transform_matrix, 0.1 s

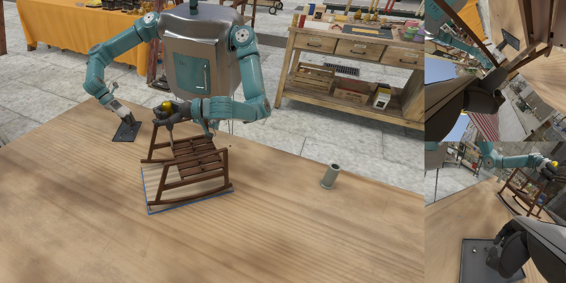R 475 -139 26, -16 9 -98, 19 98 5, 1, tips 18 35 106, 18 59 108, 6 44 74. L 634 146 251, 85 -52 -9, 53 85 4, 0, tips 36 -63 103, 20 -35 70, 5 -35 69. Base. Camera 1086 590 678, -68 -34 -65, -46 89 1
right matrix: -0.969 0.188 -0.162 0.475 0.176 0.981 0.086 -0.139 0.175 0.055 -0.983 0.026; gripper: 0.001; thumb: 0.018 0.035 0.106; index: 0.018 0.059 0.108; middle: 0.006 0.044 0.074
left matrix: -0.053 0.528 0.847 0.634 0.083 0.848 -0.523 0.146 -0.995 0.043 -0.089 0.251; gripper: 0.000; thumb: 0.036 -0.063 0.103; index: 0.020 -0.035 0.070; middle: 0.005 -0.035 0.069
base: 0.000 0.000 0.000

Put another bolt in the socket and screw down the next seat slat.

right matrix: -0.968 0.192 -0.158 0.475 0.181 0.980 0.084 -0.139 0.171 0.052 -0.984 0.020; index: 0.019 0.058 0.108; middle: 0.006 0.043 0.074
left matrix: -0.050 0.528 0.847 0.634 0.080 0.848 -0.524 0.146 -0.996 0.042 -0.085 0.247; thumb: 0.034 -0.065 0.102; index: 0.022 -0.047 0.055; middle: 0.006 -0.047 0.058
